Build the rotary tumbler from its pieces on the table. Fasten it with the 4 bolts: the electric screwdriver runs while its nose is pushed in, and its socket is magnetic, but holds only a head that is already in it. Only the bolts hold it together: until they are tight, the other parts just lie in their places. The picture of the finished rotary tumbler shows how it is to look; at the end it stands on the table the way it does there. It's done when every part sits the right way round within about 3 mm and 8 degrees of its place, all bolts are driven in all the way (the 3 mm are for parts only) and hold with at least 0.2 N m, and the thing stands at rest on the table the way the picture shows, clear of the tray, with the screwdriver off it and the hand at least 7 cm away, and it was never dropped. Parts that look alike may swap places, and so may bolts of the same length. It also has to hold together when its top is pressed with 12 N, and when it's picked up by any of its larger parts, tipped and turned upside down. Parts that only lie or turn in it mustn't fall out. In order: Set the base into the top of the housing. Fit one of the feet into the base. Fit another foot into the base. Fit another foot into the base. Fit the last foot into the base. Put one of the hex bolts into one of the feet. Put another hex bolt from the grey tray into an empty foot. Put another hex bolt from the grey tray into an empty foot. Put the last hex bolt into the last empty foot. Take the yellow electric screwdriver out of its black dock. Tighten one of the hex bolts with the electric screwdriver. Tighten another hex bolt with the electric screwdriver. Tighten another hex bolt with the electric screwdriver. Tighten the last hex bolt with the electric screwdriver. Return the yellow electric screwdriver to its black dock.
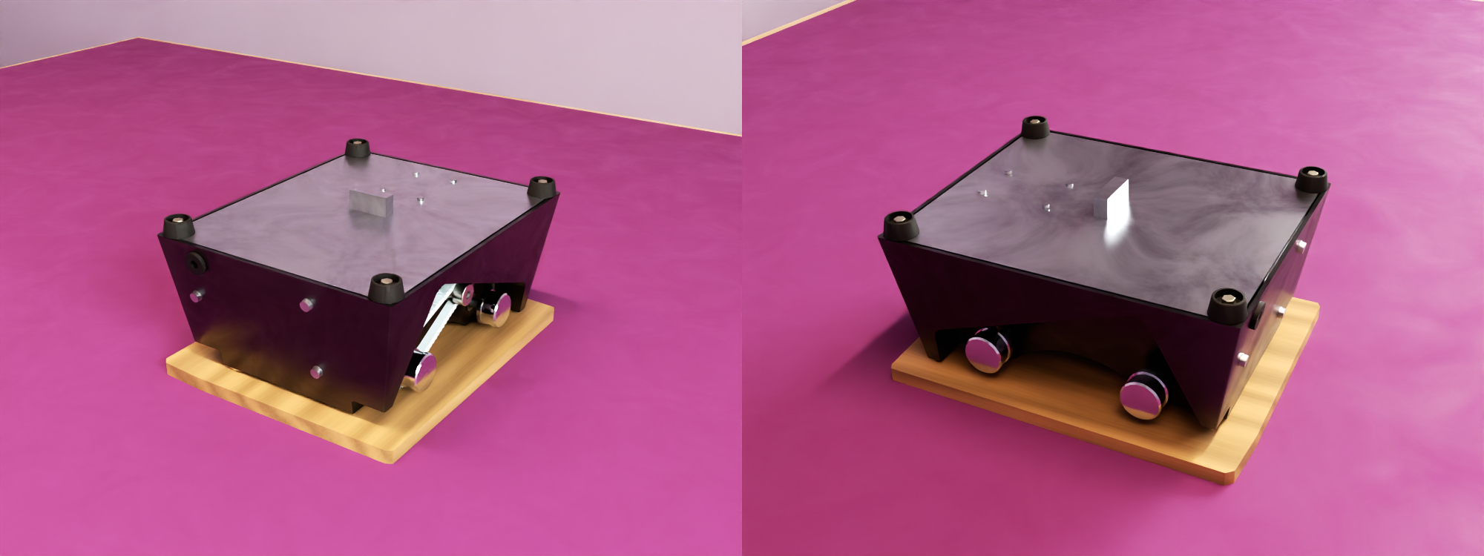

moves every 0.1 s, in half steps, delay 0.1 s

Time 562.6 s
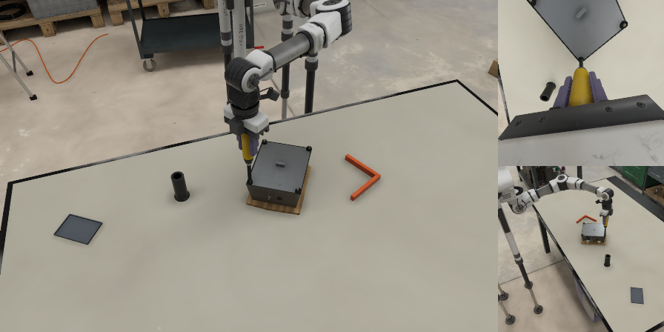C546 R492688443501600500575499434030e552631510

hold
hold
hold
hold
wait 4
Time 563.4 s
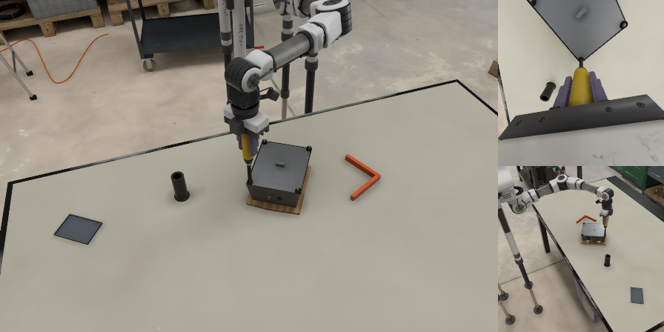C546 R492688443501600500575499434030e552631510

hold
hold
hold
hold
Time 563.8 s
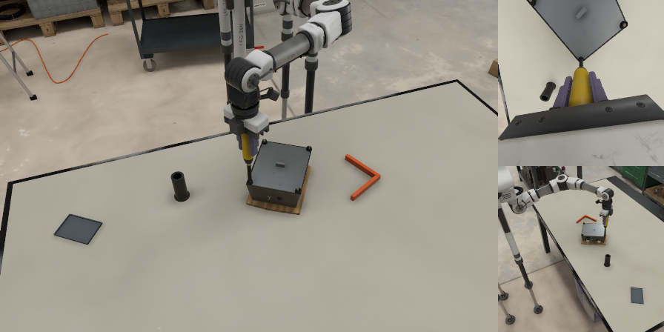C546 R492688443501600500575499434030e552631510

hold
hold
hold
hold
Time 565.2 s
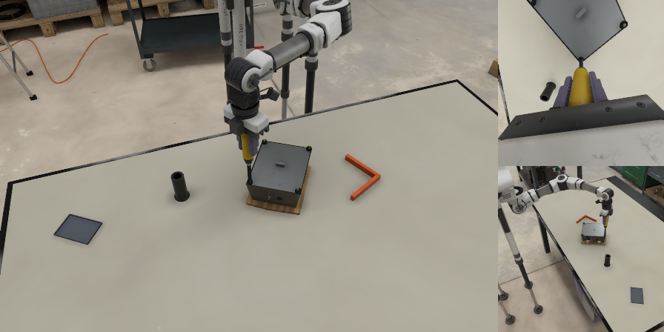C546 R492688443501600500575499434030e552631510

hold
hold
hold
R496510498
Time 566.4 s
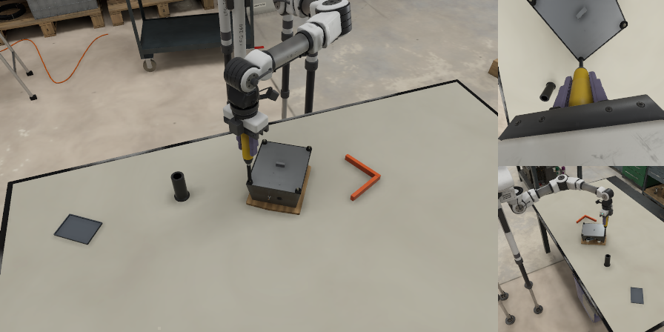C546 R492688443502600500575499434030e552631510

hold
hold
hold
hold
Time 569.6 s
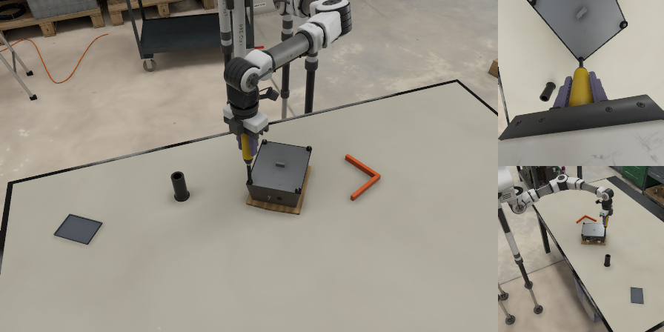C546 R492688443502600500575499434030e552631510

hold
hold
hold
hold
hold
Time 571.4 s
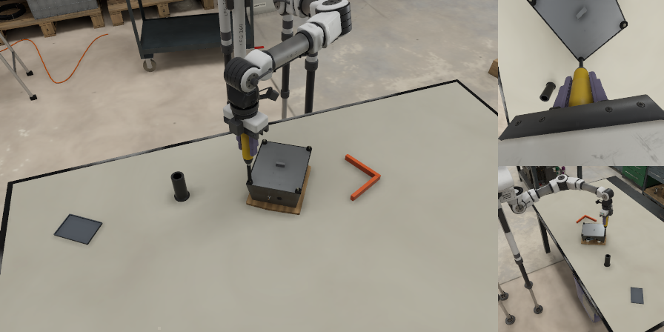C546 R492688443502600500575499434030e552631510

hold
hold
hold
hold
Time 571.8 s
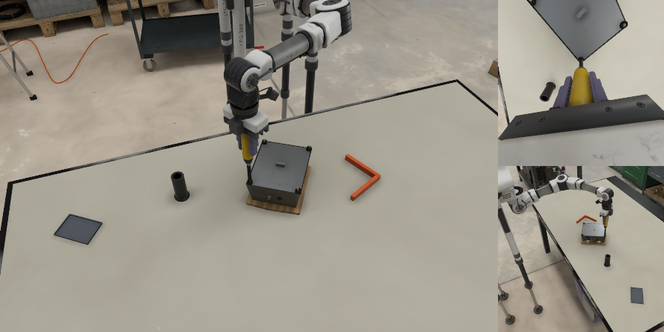C546 R492688443502600500575499434030e552631510

R496506498
hold
R497506500
R497506500
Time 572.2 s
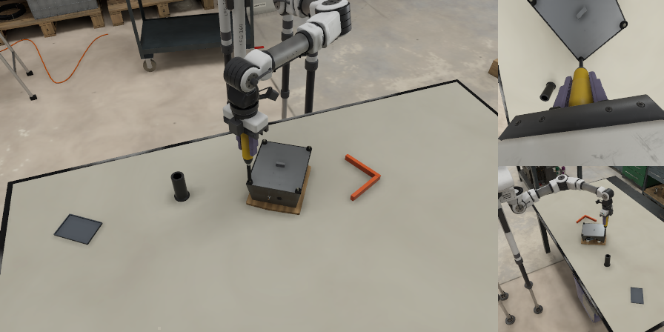C546 R492688443502600500575499434030e551631510

hold
hold
R497506500
hold
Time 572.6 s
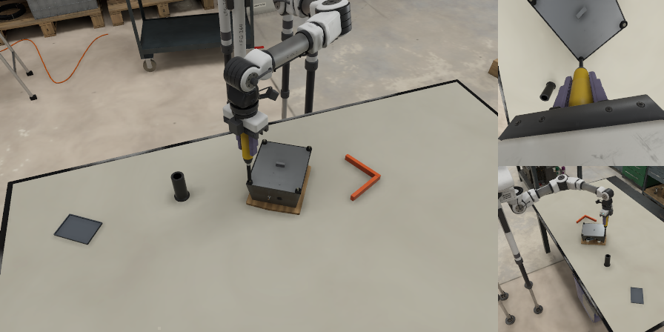C546 R492688443502600500575499434030e552631510

hold
hold
R497504500
hold
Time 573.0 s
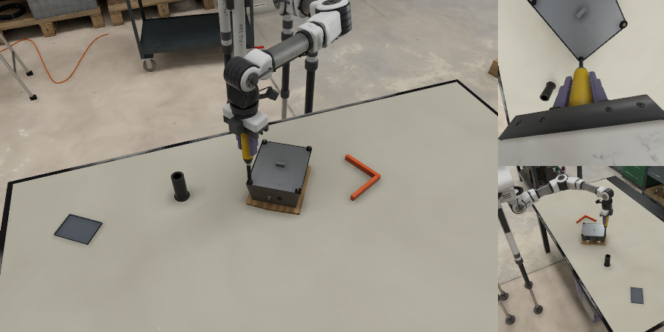C546 R492688443502600500575499434030e552631510

R497506500
hold
hold
hold
hold
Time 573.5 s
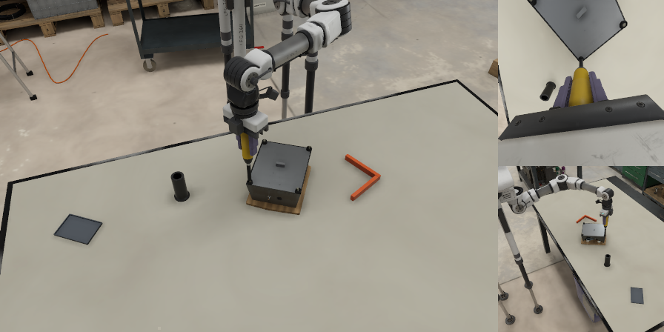C546 R492688443502600500575499434030e552631510

hold
hold
hold
hold
hold
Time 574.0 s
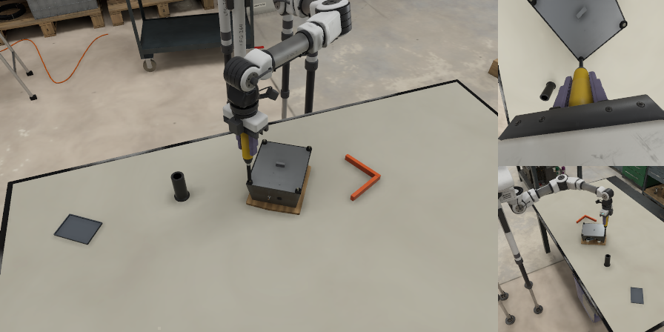C546 R492688443502600500575499434030e552631510

hold
hold
hold
hold
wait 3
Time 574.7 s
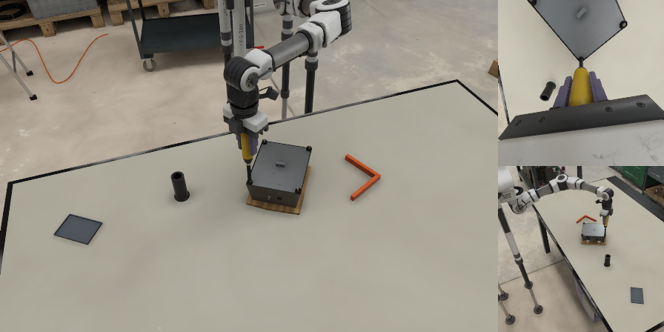C546 R492688443502600500575499434030e552631510

hold
hold
hold
hold
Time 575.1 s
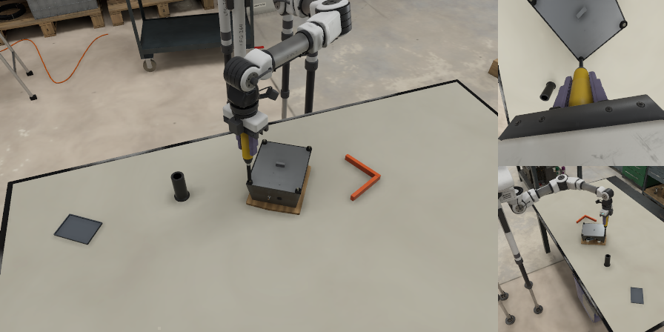C546 R492688443502600500575499434030e552631510

hold
hold
hold
hold
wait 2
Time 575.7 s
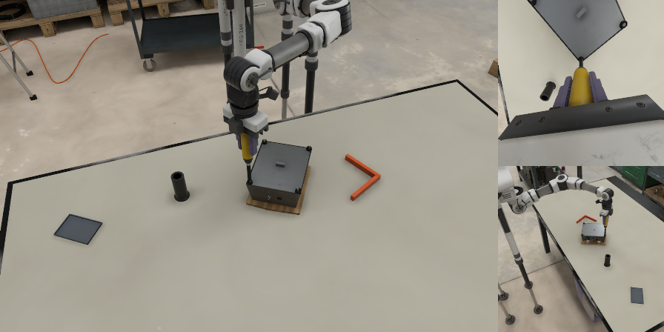C546 R492688443502600500575499434030e552631510

hold
hold
hold
hold
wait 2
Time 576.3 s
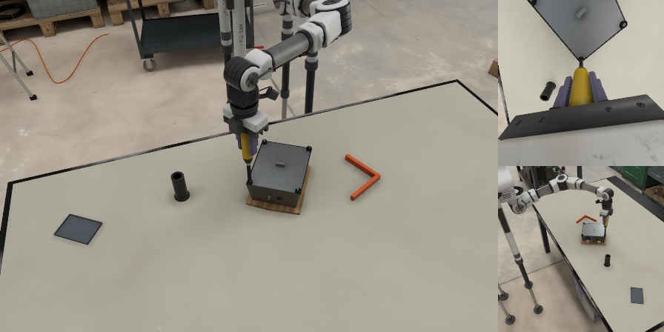C546 R492688443502600500575499434030e552631510

hold
hold
hold
hold
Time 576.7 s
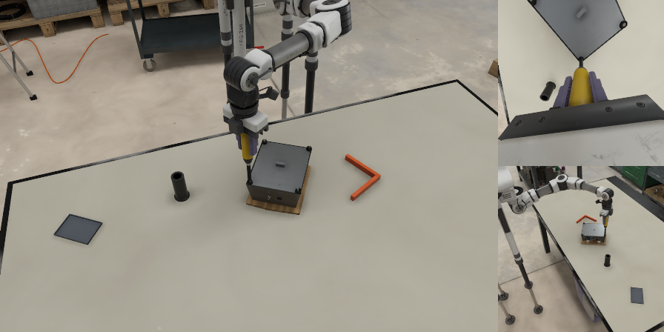C546 R492688443502600500575499434030e552631510

hold
hold
hold
hold
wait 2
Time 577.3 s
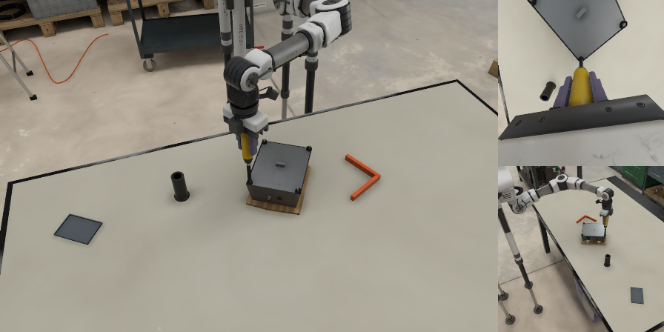C546 R492688443502600500575499434030e552631510

hold
hold
hold
hold
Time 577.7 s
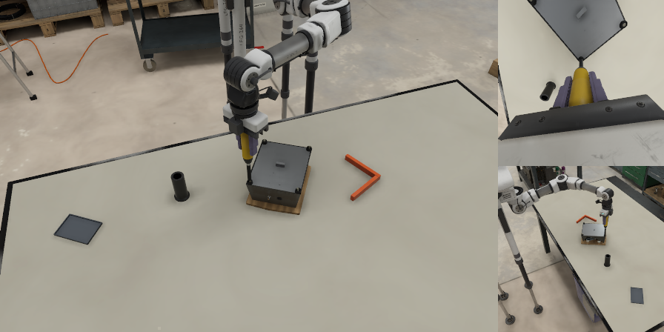C546 R492688443502600500575499434030e552631510

hold
hold
hold
hold
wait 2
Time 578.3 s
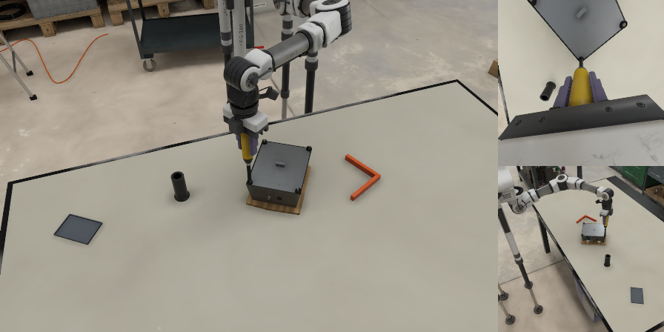C546 R492688443502600500575499434030e552631510

hold
hold
hold
hold
hold
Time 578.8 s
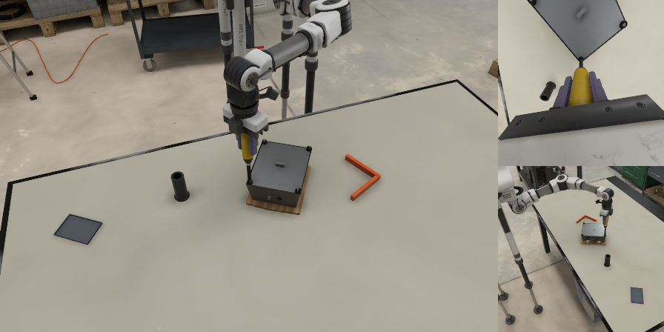C546 R492688443502600500575499434030e552631510

hold
hold
R497496500
R497484500
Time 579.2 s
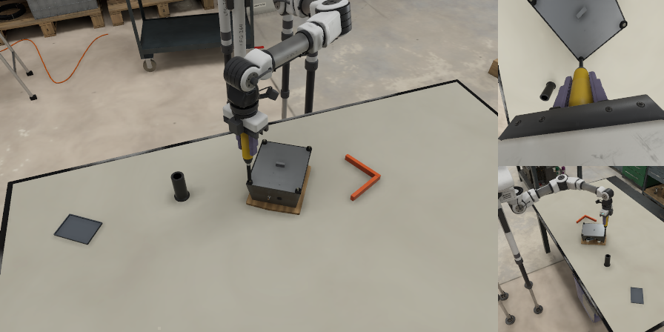C546 R492688443502600500575499434030e552631510

R500478503
R508474509500500503500
R512480514
R515490514503502503500
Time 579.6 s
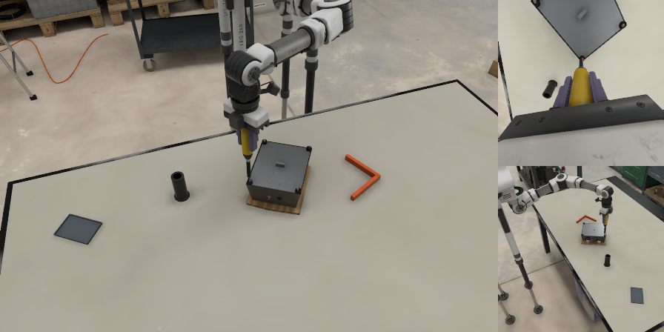C546 R492684444500600500575500433030e553629511

R511498509
hold
hold
hold
hold
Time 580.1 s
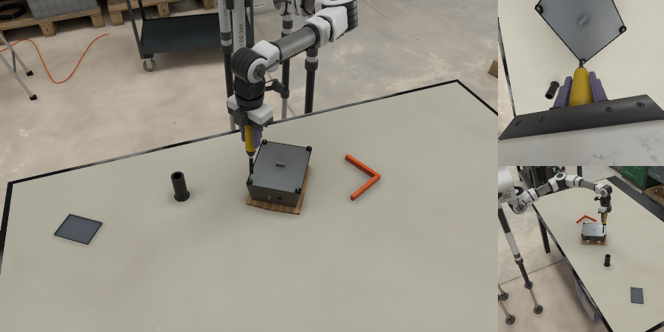C546 R494683446499600501574502433030e556629512

hold
hold
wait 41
R500484500
R500468500
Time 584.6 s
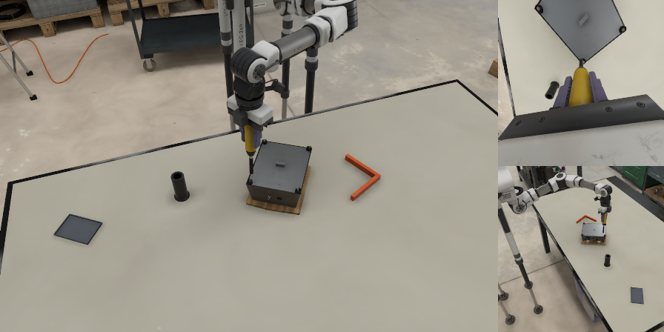C546 R494683445499600501574502433030e556629512

R512458495498518501500
R528462489498540501500
R541476483500556500500
R544490481502562499500
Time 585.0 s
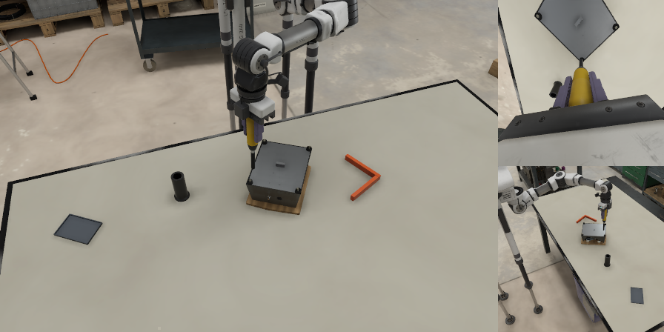C546 R497677444498600500565501424030e556626513

R543498479500564500500
R543502479500564500500
R543502482500564500500
R540502482500564500500
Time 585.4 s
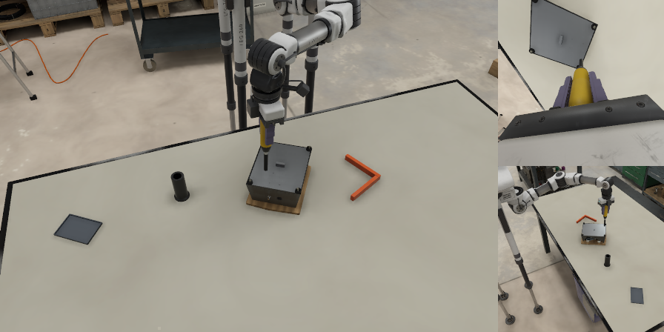C546 R505676440499600501526501403030e558628513

R541502480500564500500
R544504481500564500500
R546506479500566500500
R543506479500566500500
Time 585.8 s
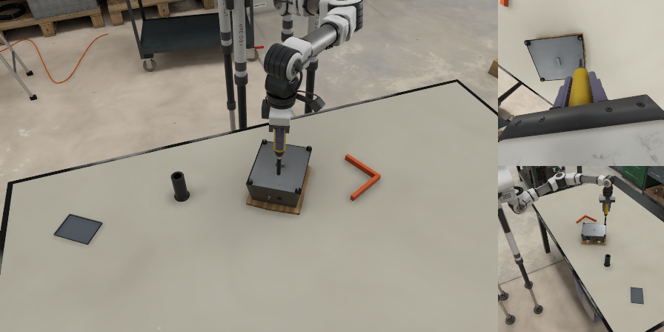C546 R514677437500600501481501402030e560630513

R543506479500564500500
R541510480500564500500
R541518480500560500500
R535528483500554500500
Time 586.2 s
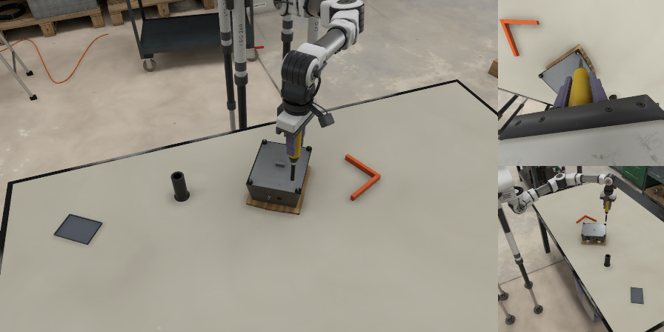C546 R523679433500600501440501420030e561632513

R523530490500536500500
R510526497499516498500
R502516499
R500506500500502500500
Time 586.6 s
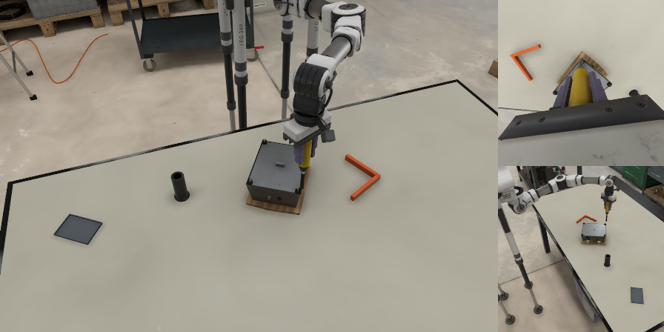C546 R528684430501600501421501439030e562636512

hold
hold
hold
hold
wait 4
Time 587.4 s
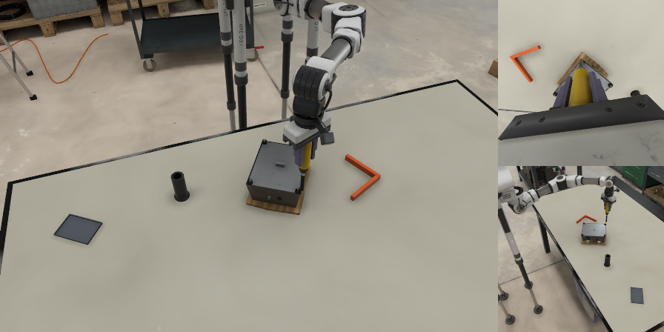C546 R528685430501600501420501440030e563636512

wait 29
R498498501
R492500507
R486502515
R486502515
R491502511
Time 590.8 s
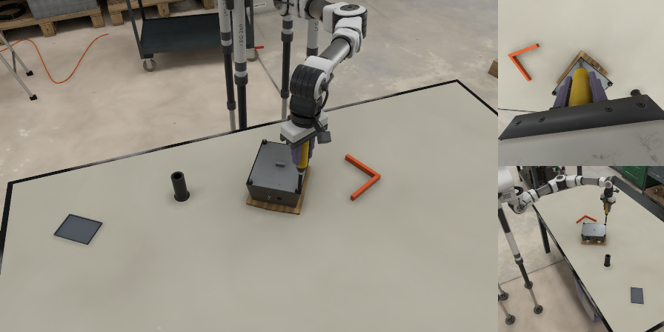C546 R526686432501600501420501440030e563636513

hold
R498500504
hold
hold
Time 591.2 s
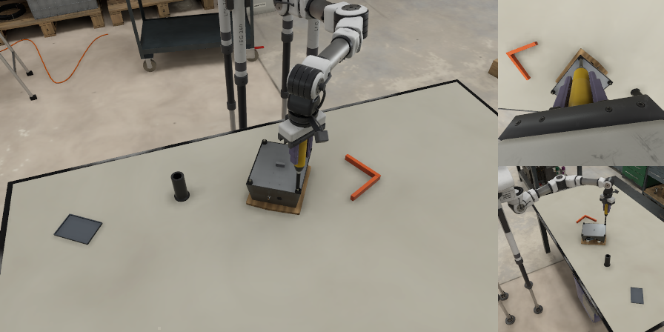C546 R526686433501600501420501440030e564636513

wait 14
R500500500
hold
R500500500
R500500500
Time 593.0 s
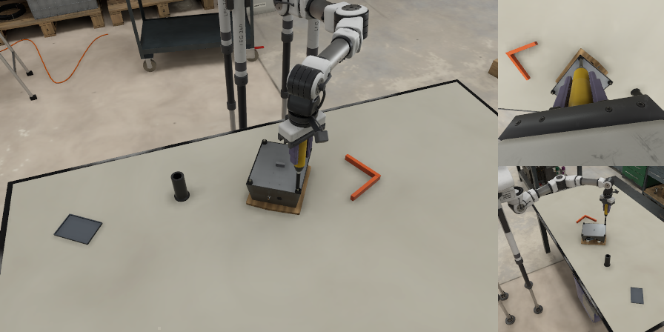C546 R526687433501600501420501440030e565637513

hold
R500500500
R500500500
hold
R500500500
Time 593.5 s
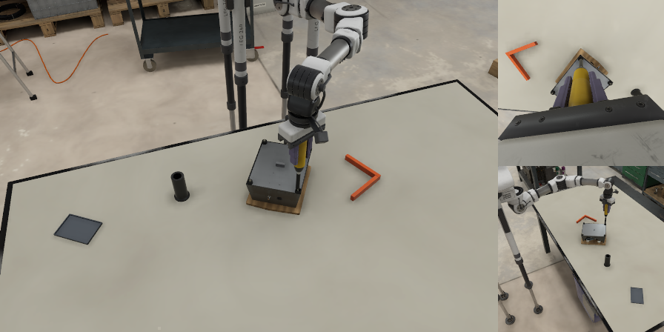C546 R526687433501600501420501440030e565637513

R500500500
hold
R500500500
hold
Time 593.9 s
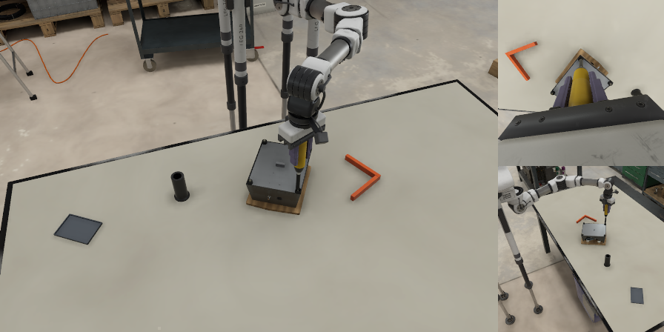C546 R526687433501600501420501440030e565637513

hold
R500502500
hold
hold
